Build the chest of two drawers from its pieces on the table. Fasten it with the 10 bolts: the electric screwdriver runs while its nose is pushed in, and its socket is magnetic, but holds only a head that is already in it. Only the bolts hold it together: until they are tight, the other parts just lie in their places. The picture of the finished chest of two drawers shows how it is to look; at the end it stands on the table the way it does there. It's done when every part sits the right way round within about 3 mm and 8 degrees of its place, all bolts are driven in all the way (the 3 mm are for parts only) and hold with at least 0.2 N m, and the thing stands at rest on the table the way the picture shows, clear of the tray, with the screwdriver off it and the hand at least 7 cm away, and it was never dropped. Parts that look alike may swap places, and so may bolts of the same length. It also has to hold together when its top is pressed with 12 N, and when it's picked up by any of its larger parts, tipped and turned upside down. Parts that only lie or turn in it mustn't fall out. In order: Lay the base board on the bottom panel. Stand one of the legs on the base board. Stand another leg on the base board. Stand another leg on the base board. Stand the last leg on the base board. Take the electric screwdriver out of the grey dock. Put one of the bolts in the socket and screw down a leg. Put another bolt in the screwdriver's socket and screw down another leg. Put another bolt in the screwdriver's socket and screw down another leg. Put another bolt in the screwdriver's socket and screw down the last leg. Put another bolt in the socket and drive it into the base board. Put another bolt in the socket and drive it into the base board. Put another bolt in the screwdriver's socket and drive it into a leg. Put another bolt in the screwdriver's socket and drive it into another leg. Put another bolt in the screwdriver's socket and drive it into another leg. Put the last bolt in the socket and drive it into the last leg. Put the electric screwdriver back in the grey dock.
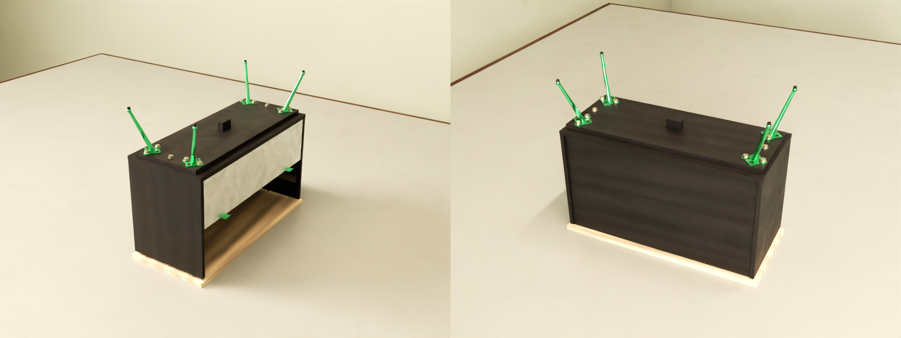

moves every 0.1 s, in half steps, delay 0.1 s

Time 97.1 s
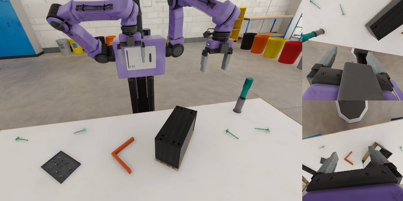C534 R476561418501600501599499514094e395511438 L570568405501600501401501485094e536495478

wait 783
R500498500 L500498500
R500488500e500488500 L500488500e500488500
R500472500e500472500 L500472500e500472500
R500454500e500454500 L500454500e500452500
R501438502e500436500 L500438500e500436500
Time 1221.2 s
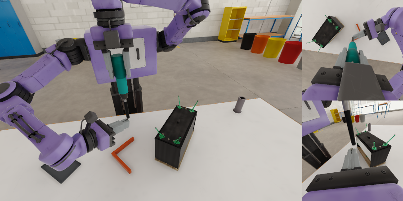C534 R475593346567523570572500431002e371567358 L475547346502600500401502487037e539506398

L491514510
L496512506
L499508503
hold
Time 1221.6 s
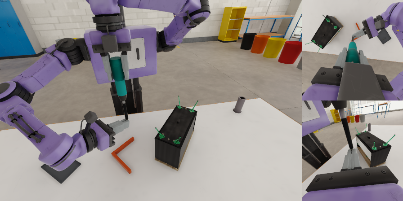C534 R475593346567523570572500431002e371567358 L474549347502600500400502490037e539507398

L502500499
L502498499500496500500
R499500498 L502498499500492500500e502504499
R500500500 L501496502500486500500
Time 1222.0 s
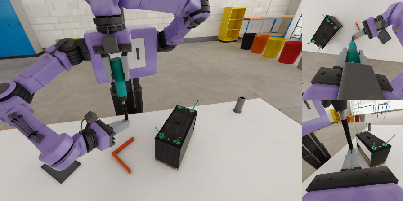C534 R475593346567523570572500431002e371567358 L474549347501600500401501489037e539507398

L501496502500484500500
L501496502500494500500
L501496502500506500500
R500500500 L501496502500516500500
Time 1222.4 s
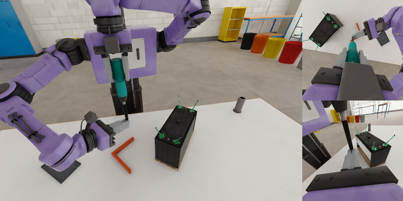C534 R475593346567523570572500431002e371567357 L474550347501600500401501484037e539507398

L501496502500522500500
R500500500 L501496502500524500500
R499500503 L501496502500520500500
L501496502500508500500
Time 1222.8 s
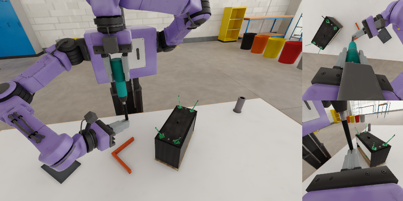C534 R475593346567523570572500431002e371567357 L474550347501600500400501495037e540508398

L501496502500494500500
L500498500500490500500e500500500
hold
hold
